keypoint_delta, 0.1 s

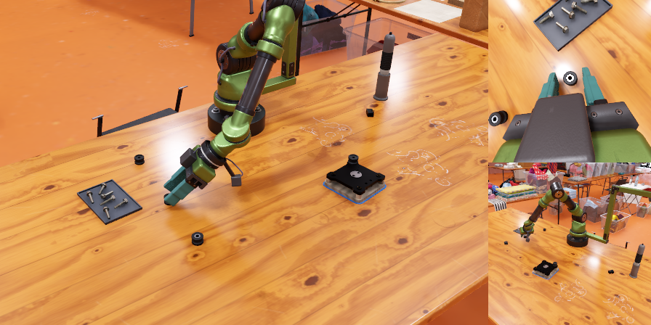R -163 787 1086, -70 71 -10, -14 0 99, 44. Camera 815, 1 54 84, 100 -1 0

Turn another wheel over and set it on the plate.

R501505500499500504500500494
